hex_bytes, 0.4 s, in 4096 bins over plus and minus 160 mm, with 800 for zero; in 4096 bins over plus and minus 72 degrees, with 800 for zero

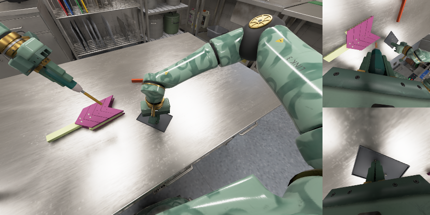R -23 484 303, 0 100 -1, -99 0 -16, 2. L -328 275 333, 52 85 -2, 85 -52 -2, 30. Base. Head -18 52. Camera 499, 0 79 62, 100 0 0

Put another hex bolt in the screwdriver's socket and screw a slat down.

7EF8486D97D27FC876FFE800800800800800800FF0800800800800800
